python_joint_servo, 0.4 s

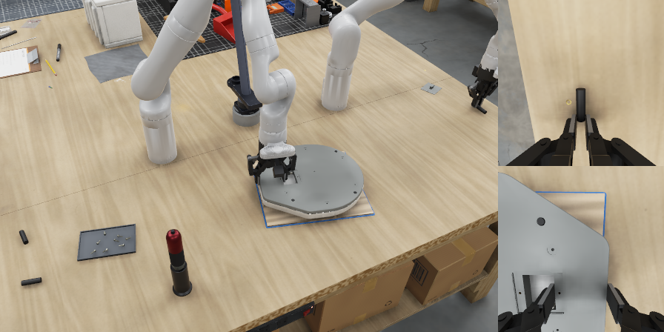R joints 59 35 29 119 -30 33 -25, 357 -93 816, 0 0 -100, -28 -96 0, 68. L joints -70 48 -13 91 14 43 55, 304 783 789, 0 0 -100, -7 -100 0, 12. Camera 1199 -571 1741, -67 32 -67, 44 90 0
right.servo_j([1.027, 0.607, 0.502, 2.080, -0.529, 0.575, -0.436])
right.gripper.move(0.068)
left.servo_j([-1.217, 0.837, -0.226, 1.591, 0.242, 0.742, 0.954])
left.gripper.move(0.012)

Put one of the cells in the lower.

right.servo_j([1.024, 0.608, 0.495, 2.091, -0.539, 0.558, -0.434])
right.gripper.move(0.055)
left.gripper.move(0.007)
